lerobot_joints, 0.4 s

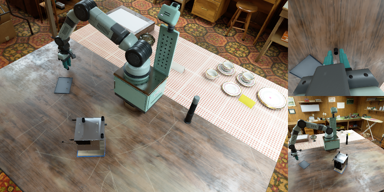R joints 82 62 4 88 -6 31 6, 98 -556 37, 0 0 -100, -98 -17 0, 24. Camera 862 542 1198, -58 -33 -75, -59 80 10
{"j1.pos": 81.7, "j2.pos": 61.8, "j3.pos": 3.5, "j4.pos": 87.9, "j5.pos": -6.4, "j6.pos": 30.7, "j7.pos": 5.6, "grip.pos": 25}

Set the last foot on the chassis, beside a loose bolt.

{"j1.pos": 81.5, "j2.pos": 63.4, "j3.pos": 3.4, "j4.pos": 87.3, "j5.pos": -6.4, "j6.pos": 29.7, "j7.pos": 5.7, "grip.pos": 25}
